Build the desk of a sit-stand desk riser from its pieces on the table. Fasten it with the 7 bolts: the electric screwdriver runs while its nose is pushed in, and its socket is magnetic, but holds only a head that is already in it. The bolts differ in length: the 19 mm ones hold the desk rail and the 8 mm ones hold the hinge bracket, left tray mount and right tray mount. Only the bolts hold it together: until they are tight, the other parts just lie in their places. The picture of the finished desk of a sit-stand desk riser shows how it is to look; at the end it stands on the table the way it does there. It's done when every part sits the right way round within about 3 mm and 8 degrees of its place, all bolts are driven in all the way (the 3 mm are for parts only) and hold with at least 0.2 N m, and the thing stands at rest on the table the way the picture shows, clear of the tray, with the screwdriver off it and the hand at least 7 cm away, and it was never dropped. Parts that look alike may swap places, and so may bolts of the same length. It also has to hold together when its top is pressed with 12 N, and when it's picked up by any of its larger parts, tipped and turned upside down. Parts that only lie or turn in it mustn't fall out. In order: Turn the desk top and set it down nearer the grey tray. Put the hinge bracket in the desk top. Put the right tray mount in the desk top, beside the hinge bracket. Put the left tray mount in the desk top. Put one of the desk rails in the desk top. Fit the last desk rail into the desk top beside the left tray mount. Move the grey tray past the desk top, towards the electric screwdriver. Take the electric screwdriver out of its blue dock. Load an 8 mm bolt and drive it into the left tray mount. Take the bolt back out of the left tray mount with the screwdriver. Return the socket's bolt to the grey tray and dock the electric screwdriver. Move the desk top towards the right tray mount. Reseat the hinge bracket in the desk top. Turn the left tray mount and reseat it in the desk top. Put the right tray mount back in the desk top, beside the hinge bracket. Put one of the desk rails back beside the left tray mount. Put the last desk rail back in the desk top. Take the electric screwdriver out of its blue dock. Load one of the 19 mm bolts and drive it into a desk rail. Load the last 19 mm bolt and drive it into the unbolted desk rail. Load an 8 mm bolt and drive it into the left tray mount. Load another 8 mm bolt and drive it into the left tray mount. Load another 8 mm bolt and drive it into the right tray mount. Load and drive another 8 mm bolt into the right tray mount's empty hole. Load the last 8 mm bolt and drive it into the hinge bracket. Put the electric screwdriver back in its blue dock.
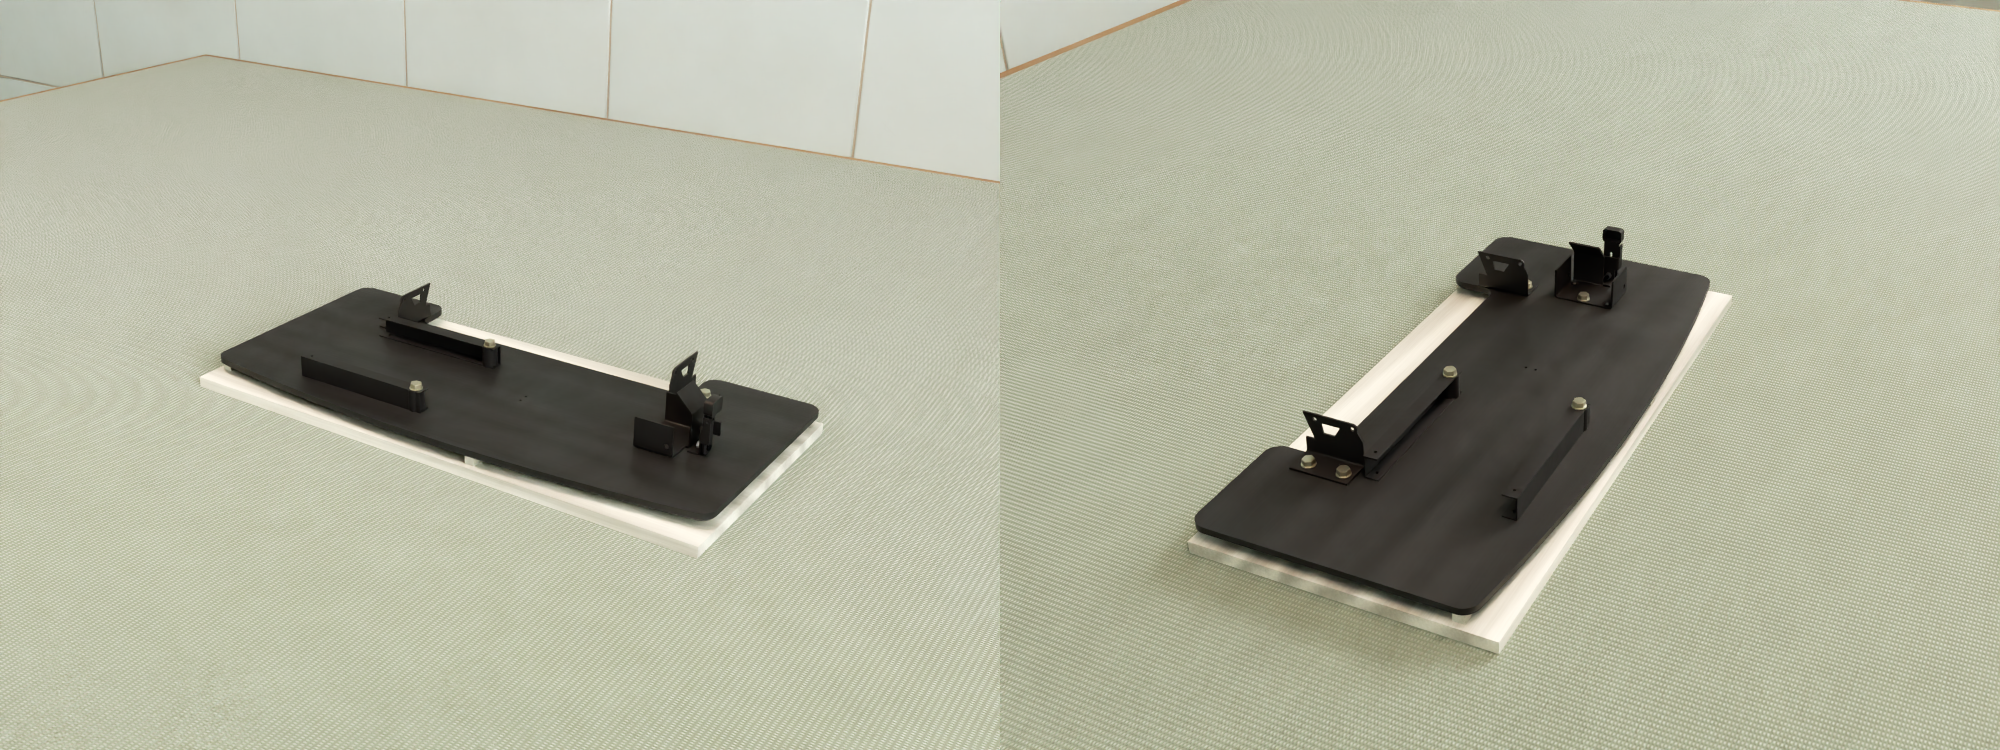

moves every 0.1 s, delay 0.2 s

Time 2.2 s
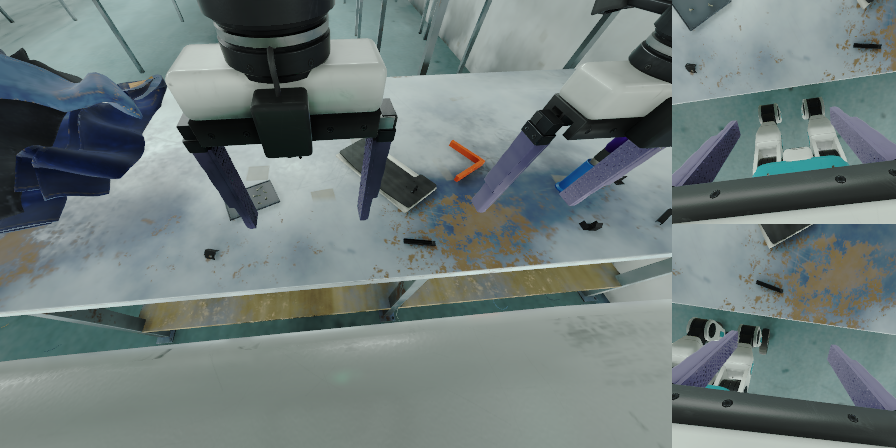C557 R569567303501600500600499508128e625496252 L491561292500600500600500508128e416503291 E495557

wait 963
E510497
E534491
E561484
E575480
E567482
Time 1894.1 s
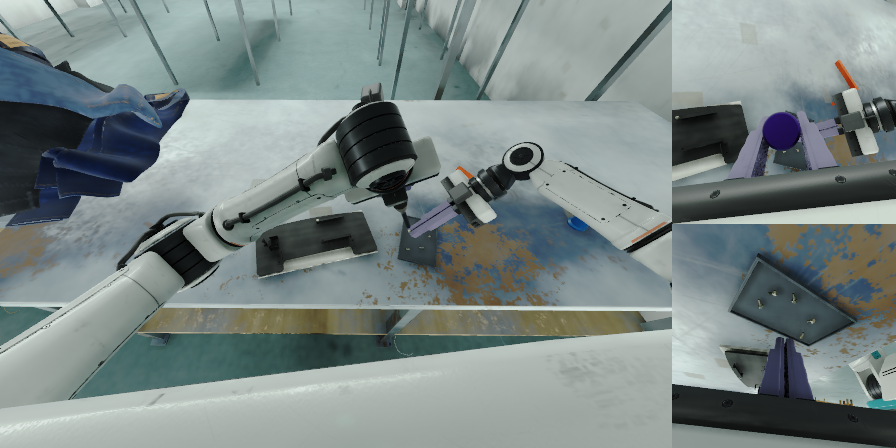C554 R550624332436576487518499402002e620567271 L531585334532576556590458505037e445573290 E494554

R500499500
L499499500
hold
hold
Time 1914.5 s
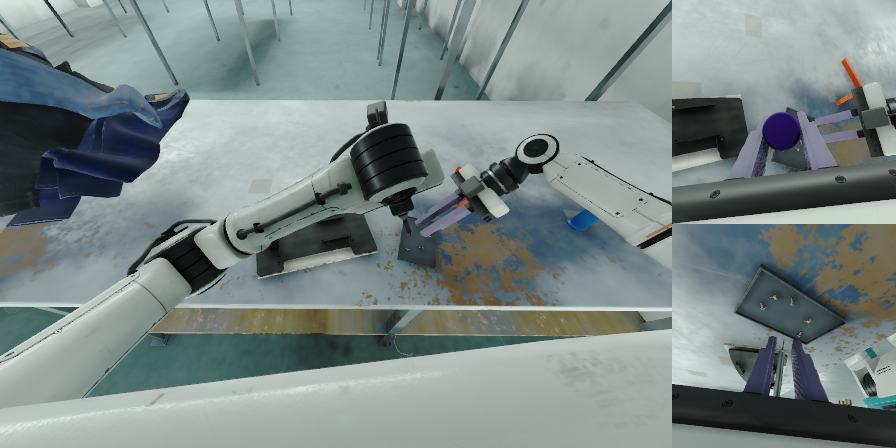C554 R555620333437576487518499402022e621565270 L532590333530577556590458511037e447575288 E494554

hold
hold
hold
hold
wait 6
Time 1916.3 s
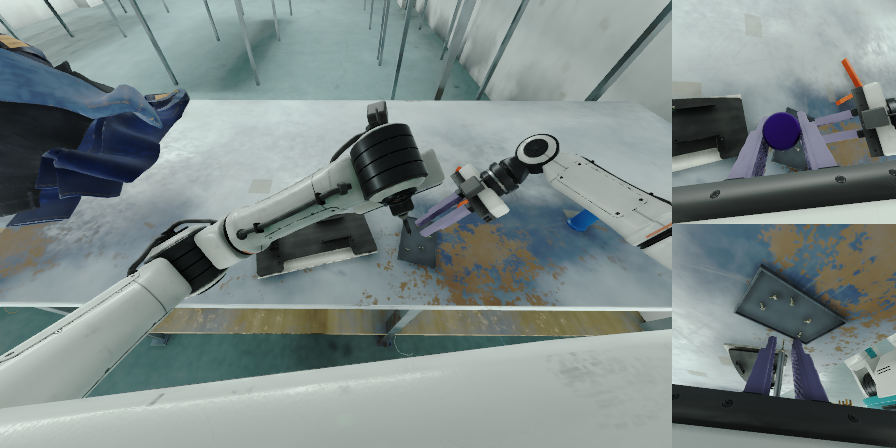C554 R555620333437576487518499402022e621565270 L532590333530577556590458511037e447575288 E494554

L490474499500505503500
R499500500500500500504 L477473499501511507500
R491499500 L464481500502517511500
R481498500500500501510 L456492499502522514500e458486507
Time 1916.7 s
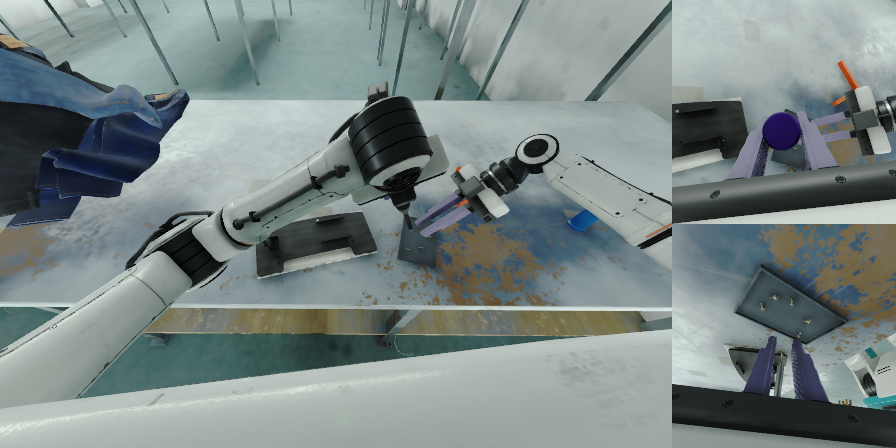C554 R554620333437576487518499402022e621565270 L531583333530578555591460508037e447571290 E494554

R468496499500499502500 L451498498503524516500e447479505
R458495498499498502507 L450499498503524516500e446477501
R452495499499498502500 L452499498502523516500
R449495500500499502500 L456499498501521515500
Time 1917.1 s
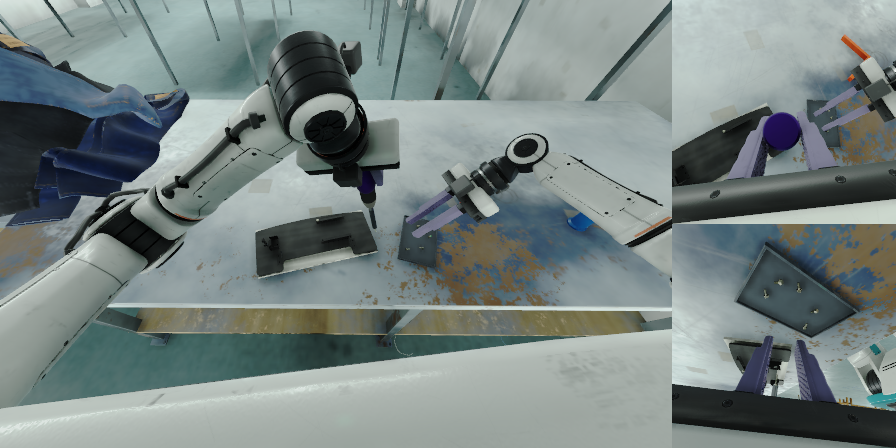C554 R546619333435575487519499402032e619567272 L513578332530582549595479478037e430564293 E494554

R449494500500499503500 L470504499501515510500
R450494499500498503500 L485510500501507505500
R454496500500499502500e478506517 L495512500500502502500
R460500498499499502504 L499510500
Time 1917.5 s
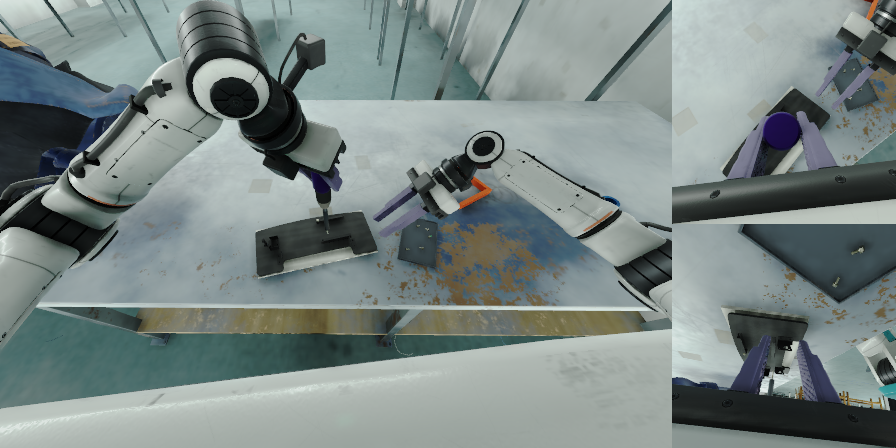C554 R527617333434573485521499402039e610572280 L496578332527586543587497451037e414558291 E494554

R470505498 L499506500500500500500
R481509498
R492508498 L500499500
R498503499501500501497
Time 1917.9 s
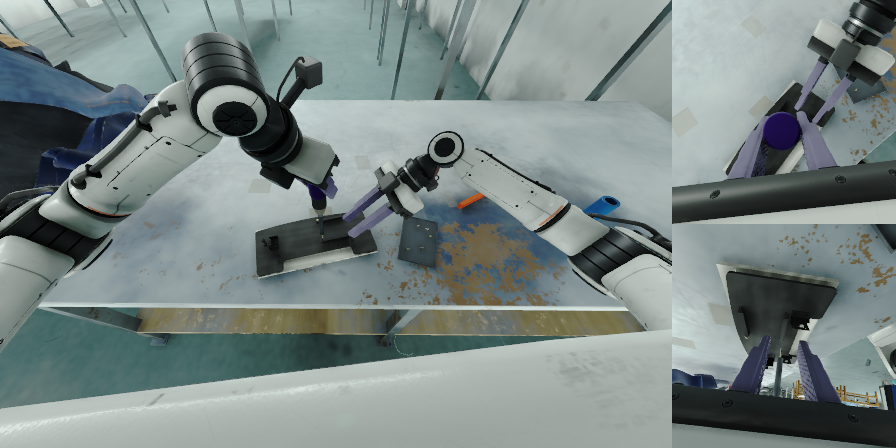C554 R507617332432571482524498403039e601575287 L493583332526587542585500448037e412561290 E494554

hold
R500500500500500500500
hold
hold
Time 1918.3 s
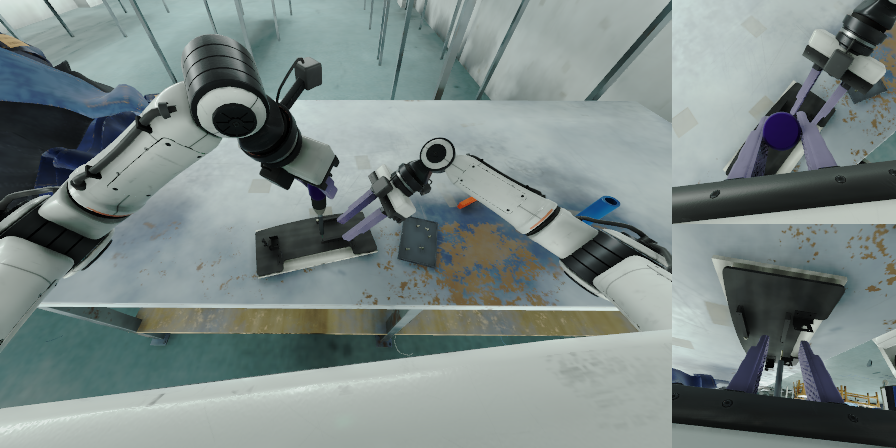C554 R505619332431571483524499403043e599576286 L493583332526587542585500448037e412561290 E494554

hold
hold
hold
hold
hold
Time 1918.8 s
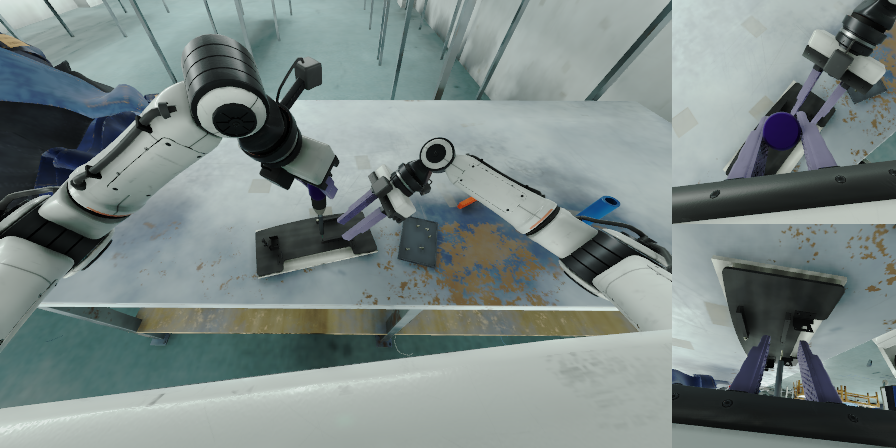C554 R505619332432571483524499403040e599576286 L493583332526587542585500448037e412561290 E494554

hold
hold
hold
hold
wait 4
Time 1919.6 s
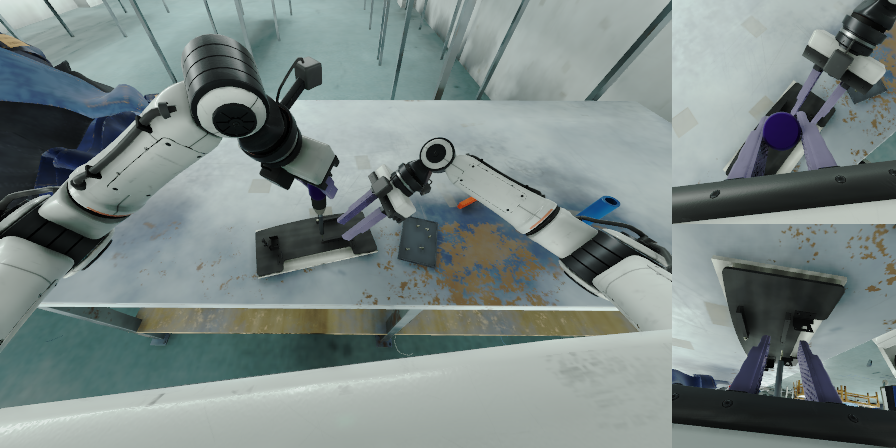C554 R505619332432571483524499403040e599576287 L493583332526587542585500448037e412561290 E494554

hold
hold
hold
hold
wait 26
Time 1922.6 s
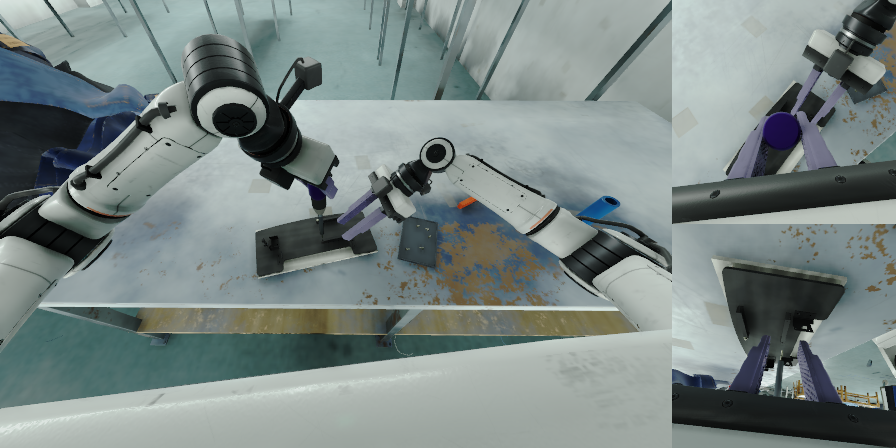C554 R505619332432571483524499403040e599576287 L493583332526587542585500448037e412561290 E494554

hold
hold
hold
hold
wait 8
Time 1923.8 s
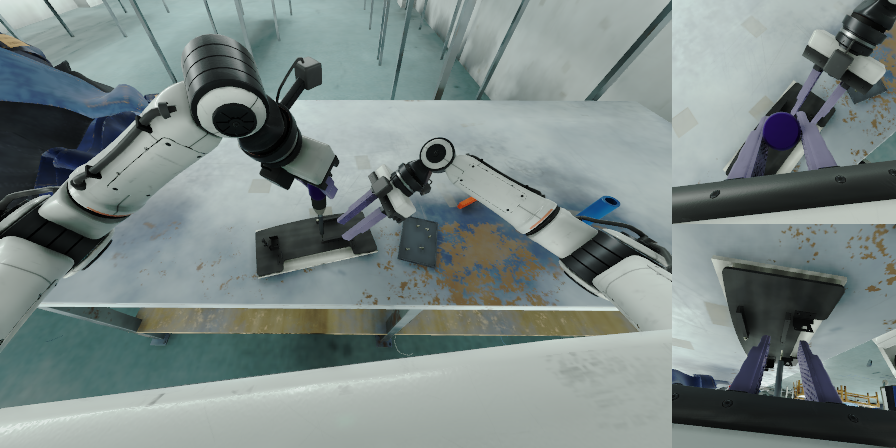C554 R505619332432571483524499403040e599576287 L493583332526587542585500448037e412561290 E494554

hold
hold
hold
hold
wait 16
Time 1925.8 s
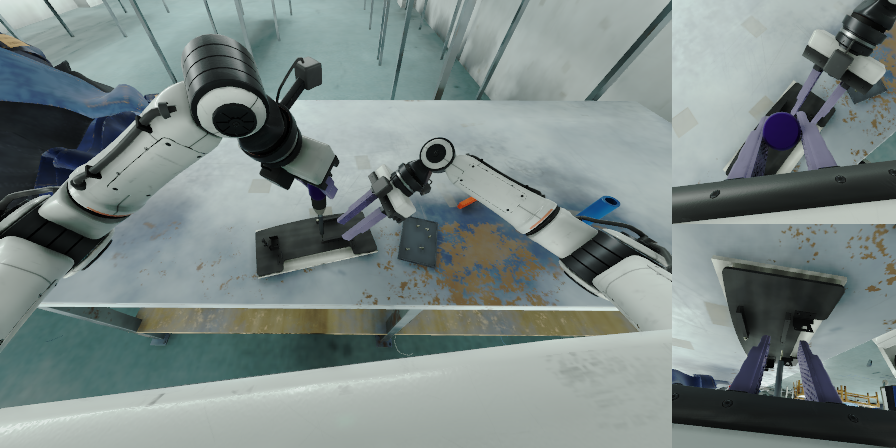C554 R505619332432571483524499403040e599576287 L493583332526587542585500448037e412561290 E494554

hold
hold
hold
hold
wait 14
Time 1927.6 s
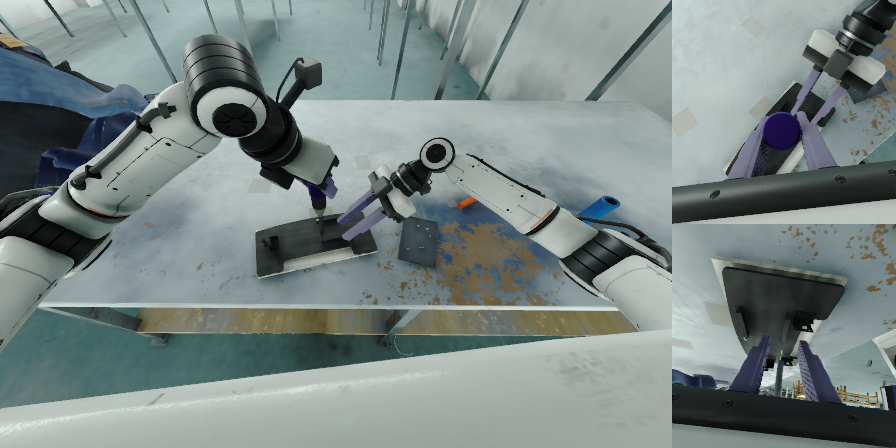C554 R505619332432571483524499403040e599576287 L493583332526587542585500448037e412561290 E494554

hold
hold
hold
hold
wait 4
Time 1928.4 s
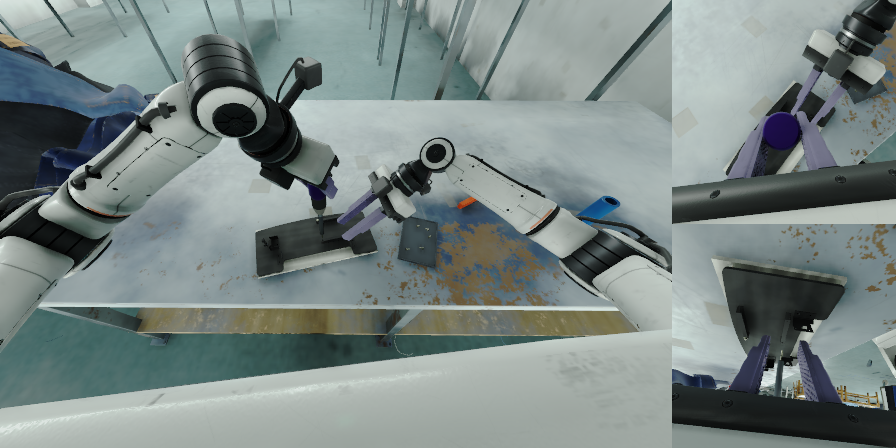C554 R505619332432571483524499403040e599576287 L493583332526587542585500448037e412561290 E494554

hold
hold
hold
hold
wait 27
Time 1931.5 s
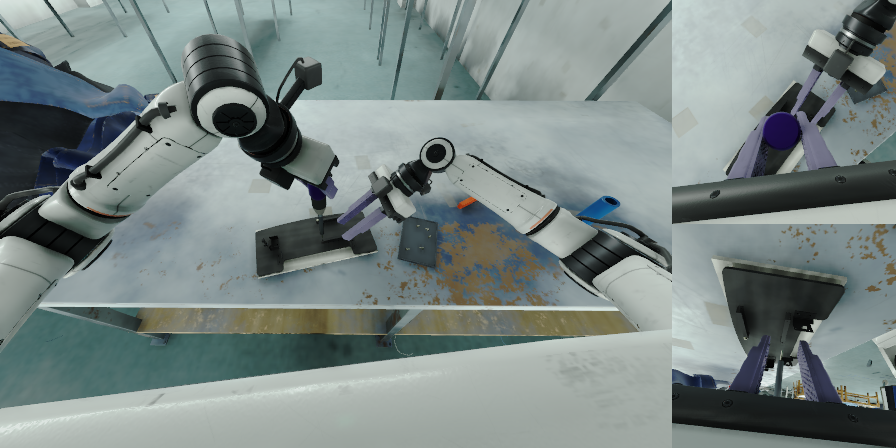C554 R505619332432571483524499403040e599576287 L493583332526587542585500448037e412561290 E494554

hold
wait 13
R500500499500500500478
R498502499
R496505499500501500500
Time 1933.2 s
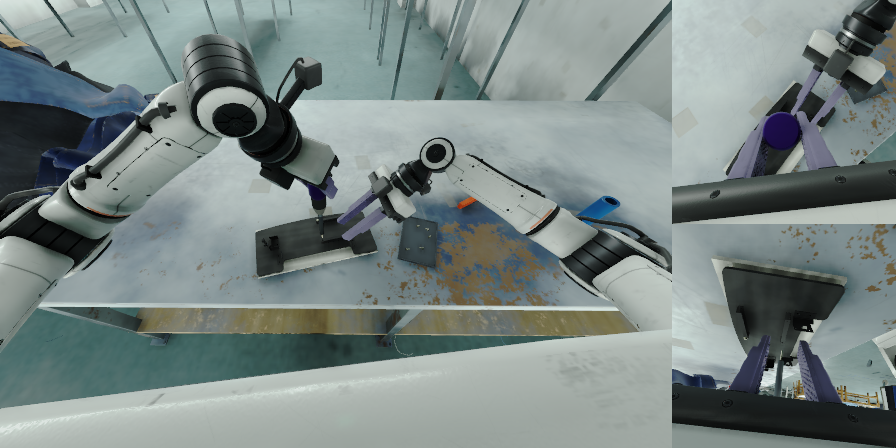C554 R505619332432571483524499403040e599576287 L493583332526587542585500448037e412561290 E494554

R495506498
R495506498
R494506499
R493507499
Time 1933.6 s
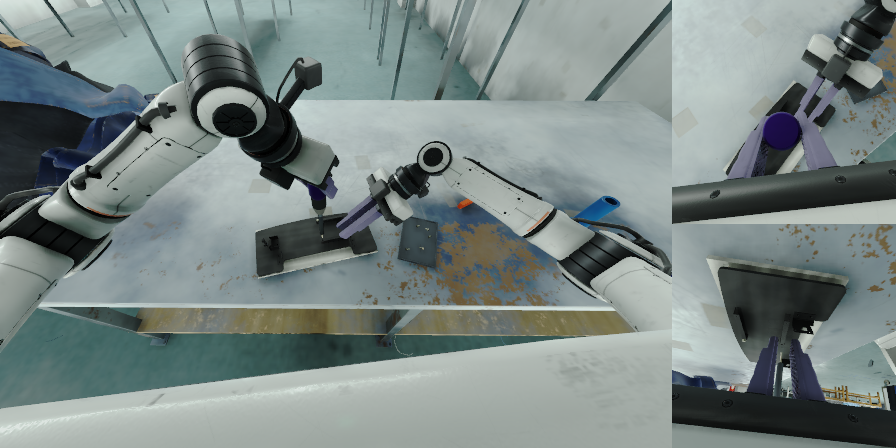C554 R503620331431571483523499403018e599577286 L493583332526587542585500448037e412561290 E494554

R493507498
R493507497
R494506498
R496505499
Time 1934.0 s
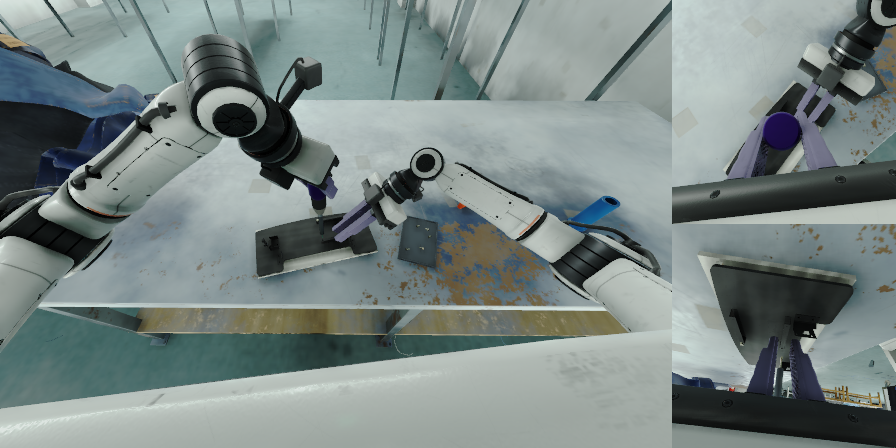C554 R500624331431571483523499403018e597579286 L493583332526587542585500448037e412561290 E494554

R498503500
R498502500
R498502500
R499502500
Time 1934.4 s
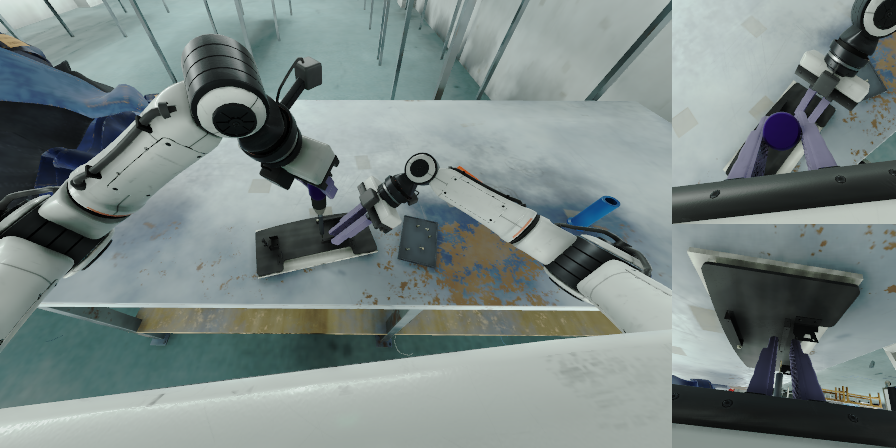C554 R498626330431571483523499403018e595580286 L493583332526587542585500448037e412561290 E494554

R499501500
hold
hold
R500500500500500500482
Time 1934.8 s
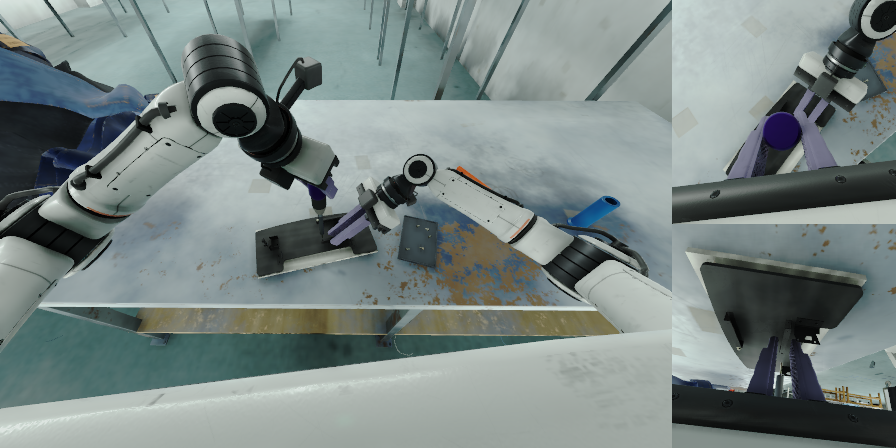C554 R498627330431571483523499403018e595580286 L493583332526587542585500448037e412561290 E494554

hold
hold
hold
hold
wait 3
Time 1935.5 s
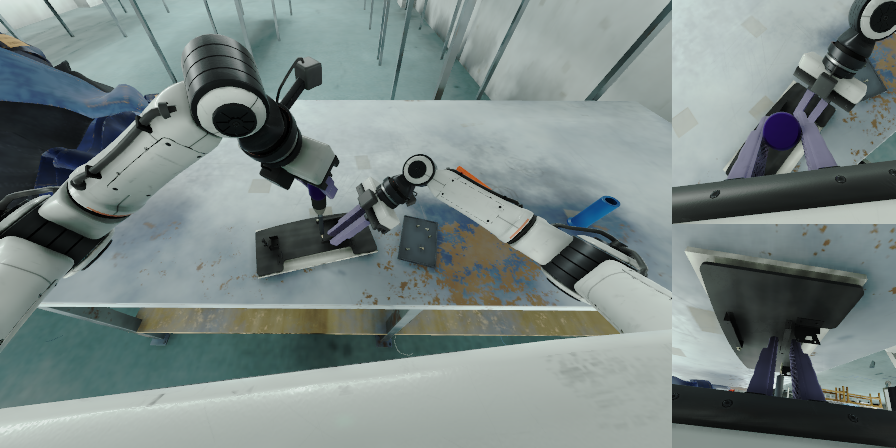C554 R498627330431571483523499403018e595580286 L493583332526587542585500448037e412561290 E494554

hold
hold
hold
hold
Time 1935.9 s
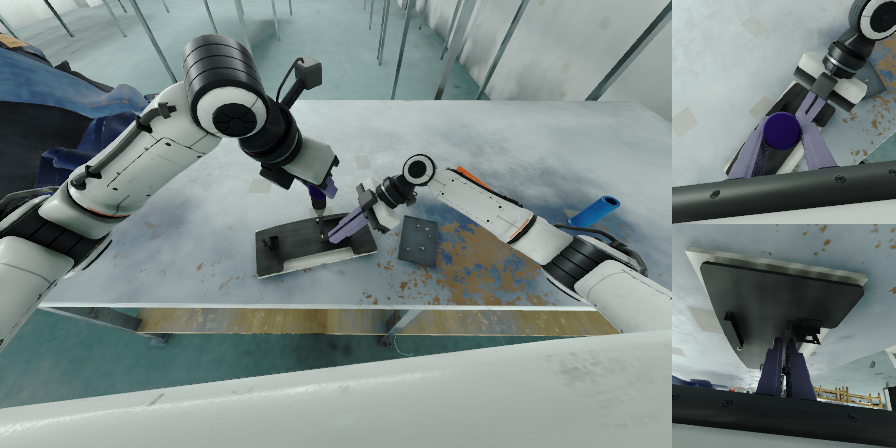C554 R498627330431571483523499403006e595580286 L493583332526587542585500448037e412561290 E494554

hold
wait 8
R500499500
hold
R500498500
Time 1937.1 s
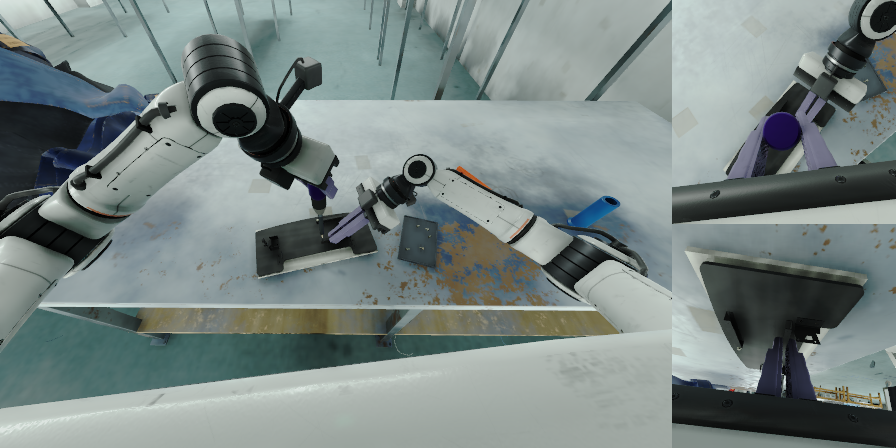C554 R498627330431571483523499403006e595580286 L493583332526587542585500448037e412561290 E494554

R500499499
hold
R499501500
hold
